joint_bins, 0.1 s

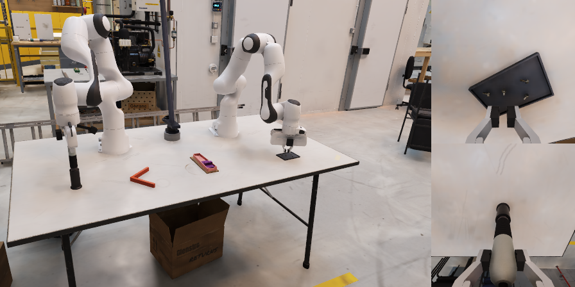R joints 31 -15 -68 149 -22 39 -109, 411 -607 189, 0 1 -100, 100 0 0, 30. L joints -20 22 2 143 -3 16 -43, 501 496 42, 0 0 -100, 48 88 0, 10. Camera 1811 -701 746, -81 45 -37, 47 88 5

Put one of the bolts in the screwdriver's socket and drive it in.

128 128 128 128 128 128 128 65 128 131 128 127 128 126 128 31
